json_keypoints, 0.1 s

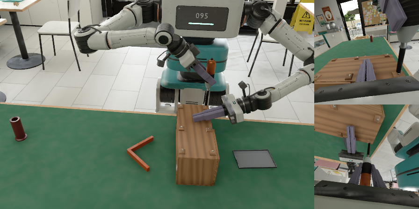R 309 49 276, -12 70 -70, -98 -17 0, 33. L 401 3 152, 16 -94 -29, -99 -17 -1, 2. Base. Camera 1275 -68 813, -82 -8 -57, -10 99 1
{"right": {"points": [323.9, -35.1, 360.3, 335.1, 53.5, 275.8, 282.7, 44.2, 275.9]}, "left": {"points": [381.9, 116.3, 186.8, 390.6, 1.1, 152.4, 412.3, 4.8, 152.6]}, "base": [0.0, 0.0, 0.000]}

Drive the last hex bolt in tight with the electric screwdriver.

{"right": {"points": [324.0, -36.3, 358.0, 330.3, 51.6, 273.8, 287.7, 44.1, 273.8]}, "left": {"points": [381.6, 117.7, 179.2, 388.1, 3.1, 141.8, 413.7, 7.5, 141.8]}, "base": [-0.2, 0.0, 0.000]}
